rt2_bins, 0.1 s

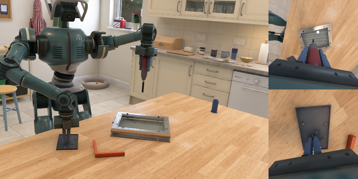R 513 -112 22, 0 0 -100, 15 99 0, 5. L 437 332 336, 0 0 -100, 86 52 0, 35. Base. Camera 1623 -395 614, -84 47 -28, 47 88 7

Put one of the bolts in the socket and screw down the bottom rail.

0 128 128 127 127 128 129 237 128 128 128 128 128 128 253 128 128 128
